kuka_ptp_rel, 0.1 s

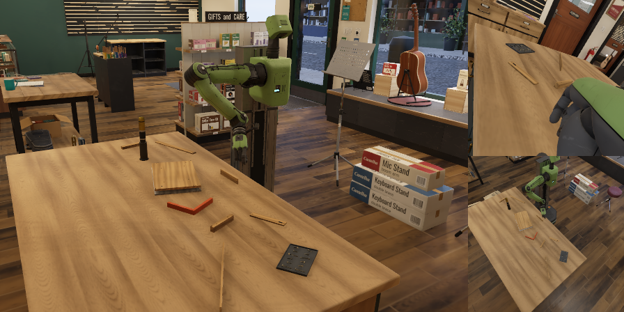R joints -49 106 131 -62 137, 421 -389 93, 27 1 -96, 78 -59 22, 27, tips 16 18 107, 16 76 107, 6 44 75, -10 40 66. Torso joints 641. Base. Camera 1857 -1284 750, -81 47 -34, 50 87 1

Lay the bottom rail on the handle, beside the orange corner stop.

PTP_REL {A1 0.33, A2 -2.26, A3 0.79, A4 -2.68, A5 1.05}
GRIP(24.0)
SET_index({index_x 0.5, index_y -2.7, index_z 0.1})
SET_middle({middle_x 0.1, middle_y 0.7, middle_z -1.1})
